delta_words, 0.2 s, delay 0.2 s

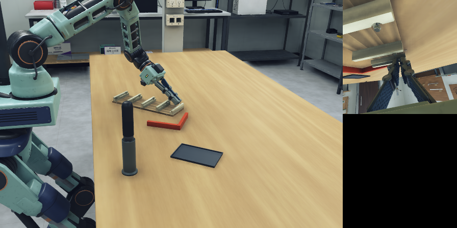R 28 528 1378, 67 62 -41, 49 6 87, 6. Base. Camera 1330, 1 40 92, 100 -2 0

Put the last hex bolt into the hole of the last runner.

R down 4 close 6 B500500500
